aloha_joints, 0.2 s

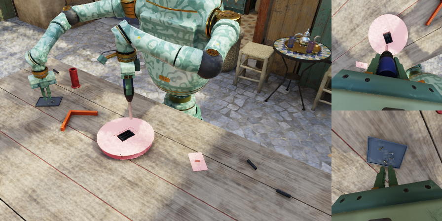R joints 76 62 -89 79 107 -83 -21, 500 -445 51, 0 0 -100, -89 45 0, 9. L joints 95 20 -77 99 134 -128 79, 462 51 262, 1 0 -100, -71 -70 -1, 37. Torso joints 306. Base. Camera 1134 675 836, -67 -45 -60, -57 82 1
[1.649, 0.351, -1.341, 1.731, 2.335, -2.235, 1.377, 0.34, 1.333, 1.077, -1.548, 1.378, 1.866, -1.451, -0.368, 0.09, 0.306, 0.000, 0.000, 0.000]

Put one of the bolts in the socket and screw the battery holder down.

[1.652, 0.352, -1.338, 1.732, 2.340, -2.234, 1.376, 0.25, 1.328, 1.044, -1.570, 1.345, 1.856, -1.418, -0.581, 0.09, 0.305, 0.000, 0.000, 0.000]
